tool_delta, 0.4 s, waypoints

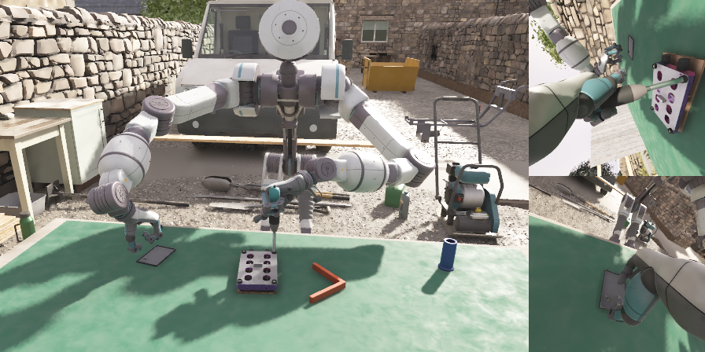R -379 642 1153, 2 100 3, 57 -4 82, 16, tips 24 33 133, 26 84 135, 9 54 93. L 19 512 1083, -24 41 -88, 97 3 -25, 0, tips 85 -118 97, 30 -39 89, 7 -40 73. Base. Camera 689, 0 33 95, 100 0 0

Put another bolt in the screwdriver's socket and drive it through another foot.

R500500500500500500501t500500500i500499500m500500500 L504499503500499500500t498500500i501500493m500495498 B500500500
